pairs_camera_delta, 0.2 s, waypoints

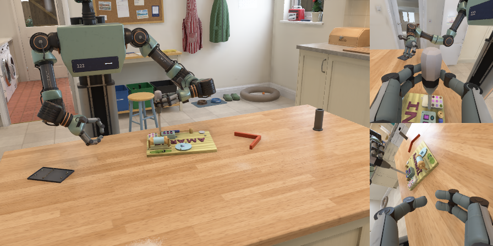R -349 54 1396, 79 41 44, -17 85 -49, 14, tips 0 -16 130, 12 15 131, -12 15 131. L -118 -101 1522, -96 29 -7, -16 -32 93, 27, tips 0 22 144, 12 -23 146, -12 -22 146. Base. Camera 617, -4 -94 -34

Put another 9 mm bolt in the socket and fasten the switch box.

R: position x=+0 y=+0 z=+0 grip=+1 thumb thumb_x=+0 thumb_y=+0 thumb_z=+0 index index_x=+0 index_y=+0 index_z=+0 middle middle_x=+0 middle_y=+0 middle_z=+0 | L: position x=-1 y=+6 z=+1 rotation rx=+0.1 ry=-0.1 rz=+0.0 grip=-15 thumb thumb_x=+0 thumb_y=-31 thumb_z=-16 index index_x=+0 index_y=+26 index_z=-10 middle middle_x=+0 middle_y=+25 middle_z=-10 | base forward=+0 left=+0 turn_left=+0.0
